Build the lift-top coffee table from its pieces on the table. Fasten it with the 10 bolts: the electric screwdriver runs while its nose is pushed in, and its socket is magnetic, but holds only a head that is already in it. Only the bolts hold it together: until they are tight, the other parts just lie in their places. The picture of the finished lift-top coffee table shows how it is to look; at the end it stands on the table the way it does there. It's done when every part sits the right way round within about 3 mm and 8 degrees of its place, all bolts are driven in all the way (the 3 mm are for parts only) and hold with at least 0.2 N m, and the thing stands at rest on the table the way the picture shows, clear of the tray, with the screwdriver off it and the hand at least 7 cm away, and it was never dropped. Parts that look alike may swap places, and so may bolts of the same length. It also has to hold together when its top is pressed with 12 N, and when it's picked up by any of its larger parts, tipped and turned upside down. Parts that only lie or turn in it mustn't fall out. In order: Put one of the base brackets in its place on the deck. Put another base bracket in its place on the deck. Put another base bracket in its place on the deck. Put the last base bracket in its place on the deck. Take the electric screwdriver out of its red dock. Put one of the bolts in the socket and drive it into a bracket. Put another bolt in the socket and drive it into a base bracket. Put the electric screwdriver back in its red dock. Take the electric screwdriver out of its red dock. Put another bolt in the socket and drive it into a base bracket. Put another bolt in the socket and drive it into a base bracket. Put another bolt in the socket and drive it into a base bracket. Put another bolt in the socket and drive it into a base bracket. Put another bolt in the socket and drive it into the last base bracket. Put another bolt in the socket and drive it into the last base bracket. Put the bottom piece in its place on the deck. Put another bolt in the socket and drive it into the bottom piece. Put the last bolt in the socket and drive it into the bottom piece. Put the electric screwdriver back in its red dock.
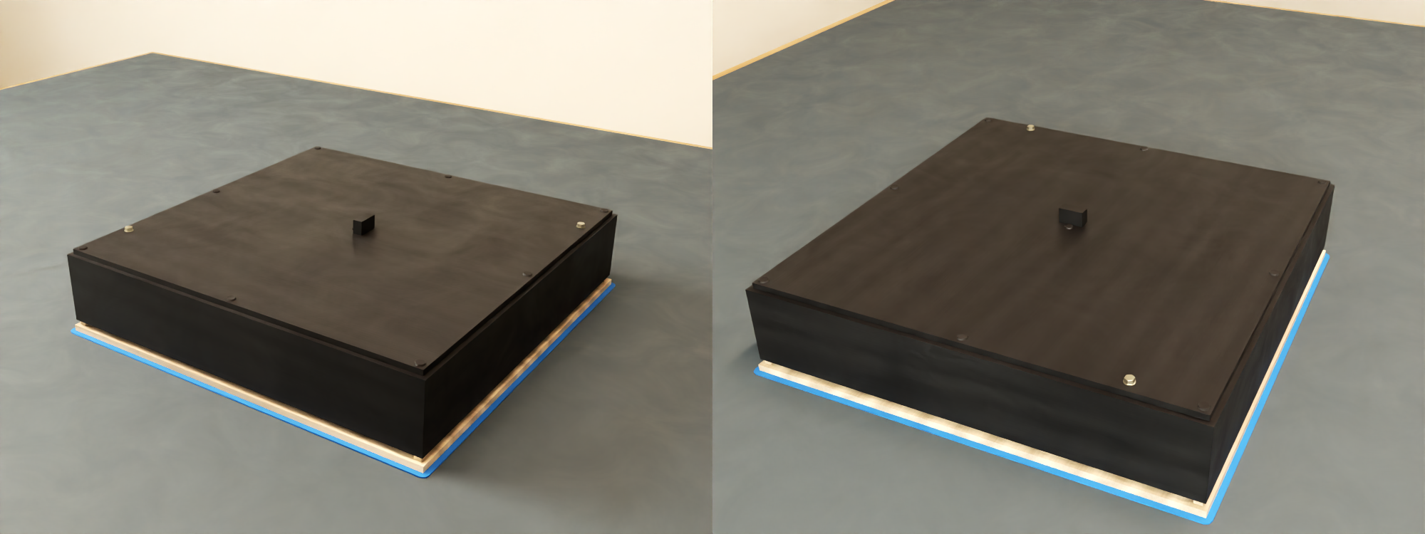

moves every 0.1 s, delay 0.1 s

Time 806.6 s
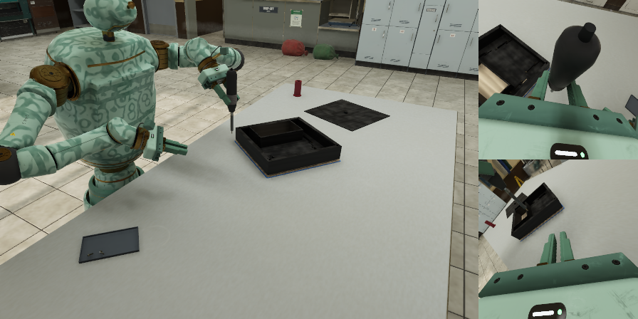C530 R458628486587544522507534406009e359603421 L498598517557567453437500422035e494583603

R493504482518524522500 L542504532500494500500
R488504484518525522500 L541504532500494500500
R483504487518525523500 L541505533500493500500
R478503489516524523500 L541505533500493499500
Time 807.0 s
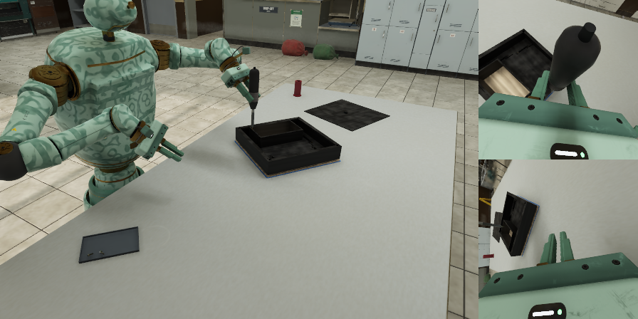C530 R454630478573568508460553425009e364599420 L517601531561568459444500417035e491587620

R473503491515523523500 L541505533500494499500
R469503492514523524500 L541505533500494499500
R468503492512522525500 L540504532500494499500
R469503492509522526500 L540504532500494499500
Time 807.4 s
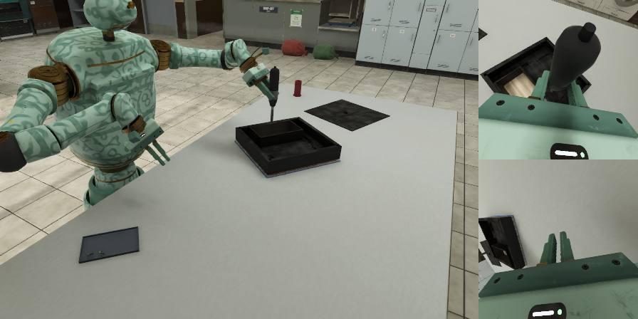C530 R442632474548588505421545458009e366592419 L536604546565567465453500412035e487589631

R470502491507522526500 L541503533499493499500
R475501492504519524500 L540503533499493499500
R480500491501516521500 L540504532500494499500
R486500492499512517500 L538505530500495499500
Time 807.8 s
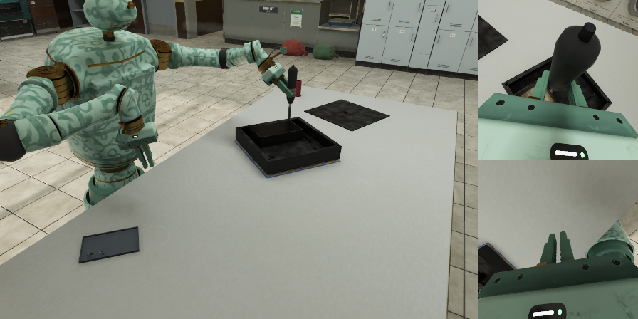C530 R430633470515599503402515489009e369584418 L555606560569567471461500408035e484590637

R491500495499508512500 L534506527499495499500
R495499497499505507500 L528510523499495499500
L518515515500497499500
L510521508500498499500
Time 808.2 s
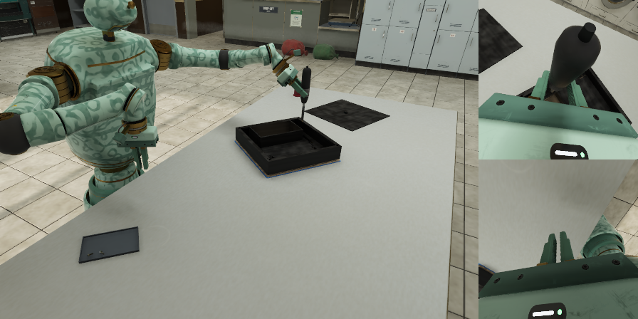C530 R427633468500600501400500500009e373580418 L569611572571566476468500405035e483591638

L503525502
L499525499
L498520499
L498514499
